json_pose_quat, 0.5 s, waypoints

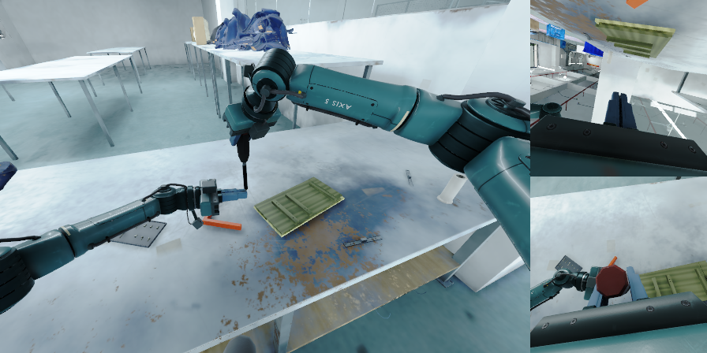R 591 4 1066, 57 31 -76, 48 -88 0, 30. L 579 10 895, 17 -98 -11, 99 17 -1, 2. Base. Camera 117 -9 1277, 82 -8 -57, -10 -99 0
{"right": {"position": [0.591, 0.004, 1.066], "rotation": [0.086, -0.910, -0.231, -0.334], "gripper": 0.030}, "left": {"position": [0.579, 0.010, 0.895], "rotation": [0.507, 0.479, 0.573, -0.430], "gripper": 0.002}, "base": [0.000, 0.000, 0.000]}

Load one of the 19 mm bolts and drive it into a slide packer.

{"right": {"position": [0.591, 0.005, 1.065], "rotation": [0.085, -0.910, -0.231, -0.333], "gripper": 0.000}, "left": {"position": [0.579, 0.010, 0.907], "rotation": [0.511, 0.479, 0.568, -0.431], "gripper": 0.000}}
